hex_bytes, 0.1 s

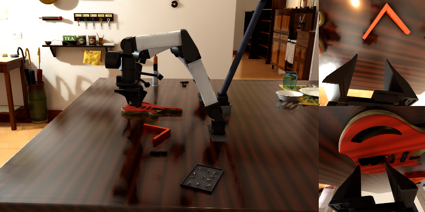R -127 461 1610, -15 93 -35, 93 1 -37, 66. L -86 374 1306, -3 100 -2, -5 -2 -100, 75. Camera 1262, 0 28 96, 100 -1 0

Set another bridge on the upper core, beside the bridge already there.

8008008007F98008031D5800800800800800800000
